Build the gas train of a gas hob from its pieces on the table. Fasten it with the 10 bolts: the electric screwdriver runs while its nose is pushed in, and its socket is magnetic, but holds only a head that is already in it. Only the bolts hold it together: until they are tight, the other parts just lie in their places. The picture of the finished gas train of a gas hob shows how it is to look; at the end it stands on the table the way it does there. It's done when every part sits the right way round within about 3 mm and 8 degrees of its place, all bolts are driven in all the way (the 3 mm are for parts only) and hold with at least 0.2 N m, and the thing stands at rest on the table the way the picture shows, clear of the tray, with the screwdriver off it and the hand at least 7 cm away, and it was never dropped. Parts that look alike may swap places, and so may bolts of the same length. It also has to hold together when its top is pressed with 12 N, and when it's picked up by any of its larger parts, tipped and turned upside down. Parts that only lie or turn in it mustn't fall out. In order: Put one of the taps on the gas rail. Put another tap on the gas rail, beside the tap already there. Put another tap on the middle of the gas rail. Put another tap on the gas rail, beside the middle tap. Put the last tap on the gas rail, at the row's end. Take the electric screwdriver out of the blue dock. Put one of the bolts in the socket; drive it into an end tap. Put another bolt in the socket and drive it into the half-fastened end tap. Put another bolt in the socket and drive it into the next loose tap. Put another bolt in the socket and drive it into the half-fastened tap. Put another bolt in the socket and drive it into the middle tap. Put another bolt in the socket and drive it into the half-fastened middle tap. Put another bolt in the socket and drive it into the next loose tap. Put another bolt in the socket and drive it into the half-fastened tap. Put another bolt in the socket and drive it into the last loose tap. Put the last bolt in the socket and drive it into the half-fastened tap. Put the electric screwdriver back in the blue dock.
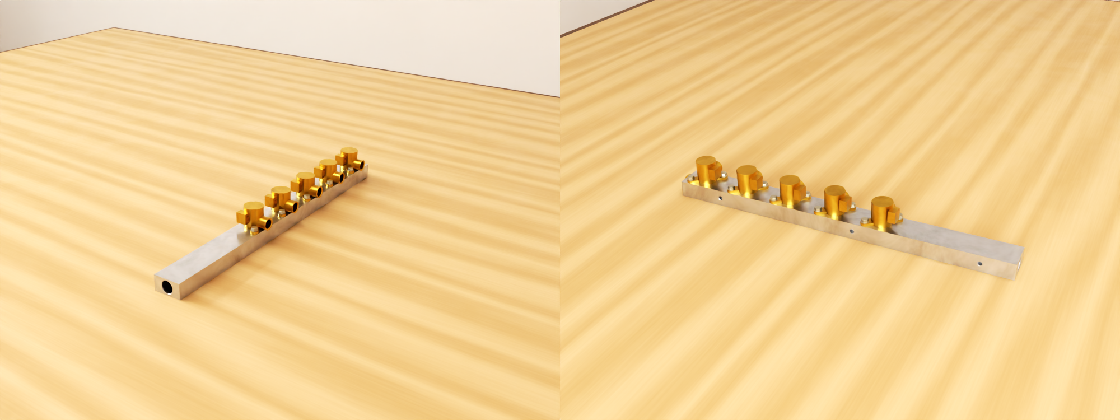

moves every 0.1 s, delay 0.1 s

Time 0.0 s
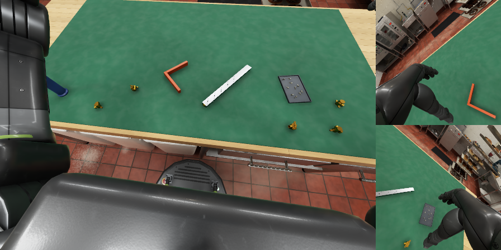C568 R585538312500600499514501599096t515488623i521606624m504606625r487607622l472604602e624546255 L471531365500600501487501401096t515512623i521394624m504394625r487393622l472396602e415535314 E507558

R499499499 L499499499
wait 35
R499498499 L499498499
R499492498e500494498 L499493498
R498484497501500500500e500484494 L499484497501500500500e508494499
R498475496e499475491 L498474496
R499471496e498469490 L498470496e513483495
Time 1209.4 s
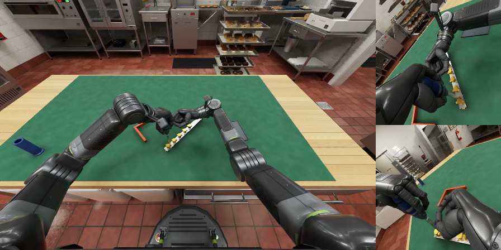C549 R485616347441532426422501562000t517543606i519551608m507545563r490543556l478542551e554602294 L477608338503600501451502413025t515475624i524436626m506436625r490457556l478458551e403595282 E500546

hold
hold
hold
hold
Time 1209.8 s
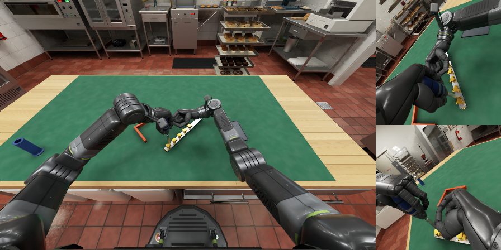C549 R485616347441532426422501562000t517543606i519551608m507545563r490543556l478542551e554602294 L477608338503600501451502413025t515475624i524436626m506436625r490457556l478458551e403595282 E500546

hold
hold
hold
hold
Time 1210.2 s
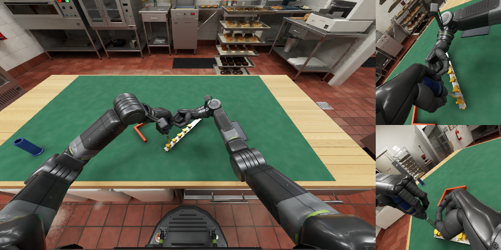C549 R485616347441532426422501562000t517543606i519551608m507545563r490543556l478542551e554602294 L477608338503600501451502413025t515475624i524436626m506436625r490457556l478458551e403595282 E500546

hold
hold
Lt503467488
hold
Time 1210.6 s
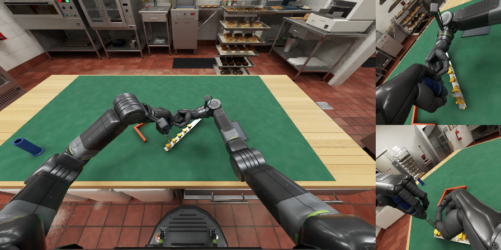C549 R485616347441532426422501562000t517543606i519551608m507545563r490543556l478542551e554602294 L477608338503600501451502413025t515475624i524436626m506436625r490457556l478458551e403595282 E500546

hold
hold
hold
hold
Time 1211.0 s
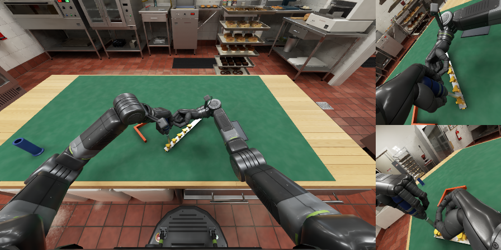C549 R485616347441532426422501562000t517543606i519551608m507545563r490543556l478542551e554602294 L477608338503600501451502413025t515475624i524436626m506436625r490457556l478458551e403595282 E500546

L500502498
L500500498
L500498499
L500495499
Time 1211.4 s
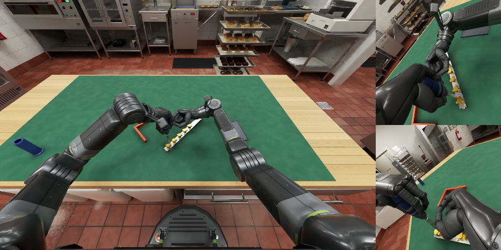C549 R485616347441532426422501562000t517543606i519551608m507545563r490543556l478542551e554602294 L477607338503600500451502413025t515475624i524436626m506436625r490457556l478458551e403595282 E500546

L500493498500500502500
L500492498500500503500
L500493499501500503500
hold
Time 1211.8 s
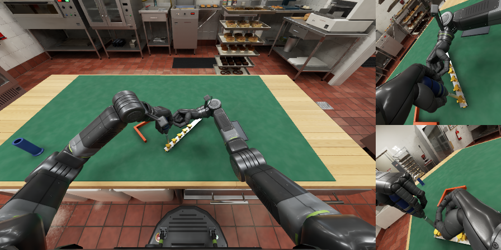C549 R485616347441532426422501562000t517543606i519551608m507545563r490543556l478542551e554602294 L477605337500600500451500413025t515475624i524436626m506436625r490457556l478458551e404593284 E500546

Lt503468488
hold
hold
hold
hold
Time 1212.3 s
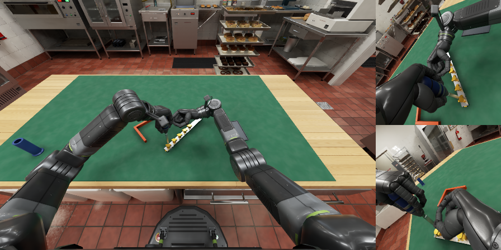C549 R485616347441532426422501562000t517543606i519551608m507545563r490543556l478542551e554602294 L477605337500600501451500413025t515475624i524436626m506436625r490457556l478458551e404593284 E500546

hold
hold
hold
hold
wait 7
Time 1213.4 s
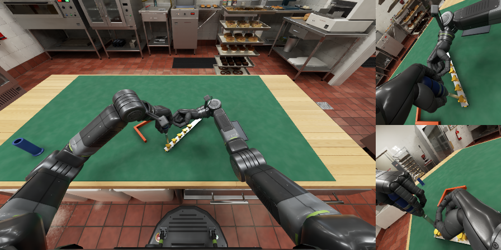C549 R485616347441532426422501562000t517543606i519551608m507545563r490543556l478542551e554602294 L477605337500600501451500413025t515475624i524436626m506436625r490457556l478458551e404593284 E500546

hold
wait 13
L501497499
L502494500
L502493500500500499500
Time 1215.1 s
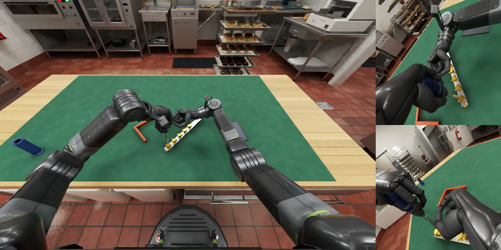C549 R485616347441532426422501562000t517543606i519551608m507545563r490543556l478542551e554602294 L477605337500600501451500413025t515475624i524436626m506436625r490457556l478458551e404593284 E500546

hold
hold
hold
hold
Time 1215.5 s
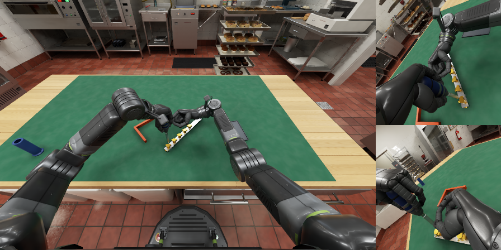C549 R485616347441532426422501562000t517543606i519551608m507545563r490543556l478542551e554602294 L477604338501600501451501413025t515475624i524436626m506436625r490457556l478458551e404593284 E500546

hold
hold
hold
hold
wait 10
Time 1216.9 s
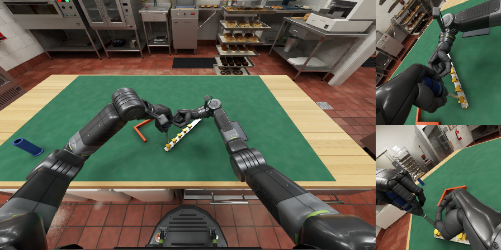C549 R485616347441532426422501562000t517543606i519551608m507545563r490543556l478542551e554602294 L477604338501600501451501413025t515475624i524436626m506436625r490457556l478458551e404593284 E500546

Lt502468488
hold
Li497517494
hold
hold
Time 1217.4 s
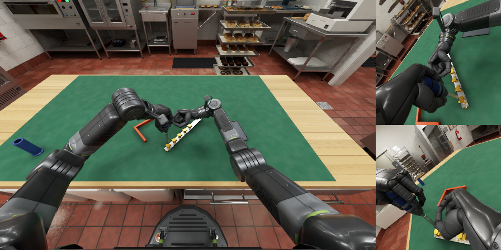C549 R485616347441532426422501562000t517543606i519551608m507545563r490543556l478542551e554602294 L477604338501600501451501413025t515475624i524436626m506436625r490457556l478458551e404593284 E500546

Lt503468488
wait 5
L501498499t504467488
L502500498
L503502497
L503504497t503468488
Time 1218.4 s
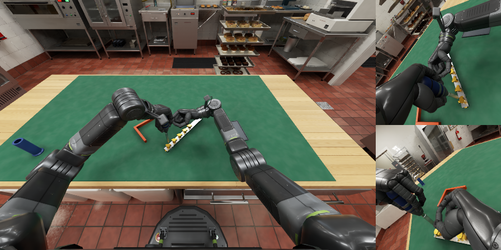C549 R485616347441532426422501562000t517543606i519551608m507545563r490543556l478542551e554602294 L477604338501600501451501413025t515475624i524436626m506436625r490457556l478458551e404593284 E500546

L501506498
L500507499
L500506499
L500503500
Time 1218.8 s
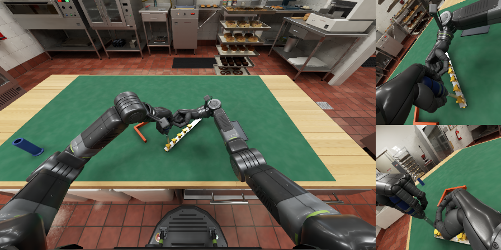C549 R485616347441532426422501562000t517543606i519551608m507545563r490543556l478542551e554602294 L477607337501600501451501413025t515475624i524436626m506436625r490457556l478458551e404594283 E500546

L499503501
L498502502t503467488
L498502501
L499500500
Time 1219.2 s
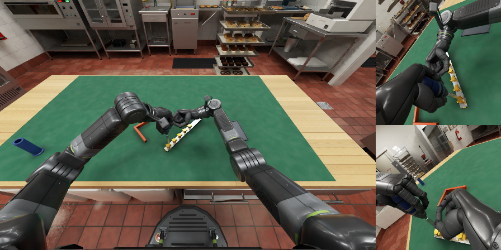C549 R485616347441532426422501562000t517543606i519551608m507545563r490543556l478542551e554602294 L477608338501600500451501413025t515476624i524436626m506436625r490457556l478458551e403595283 E500546

L500499498t503468488
L501499497
L503499497
L503499497
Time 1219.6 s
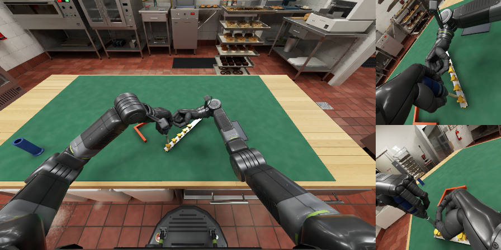C549 R485616347441532426422501562000t517543606i519551608m507545563r490543556l478542551e554602294 L477608338501600501451501413025t515476624i524436626m506436625r490457556l478458551e403595282 E500546

L503499497
L501500499
L500499500
L500500500
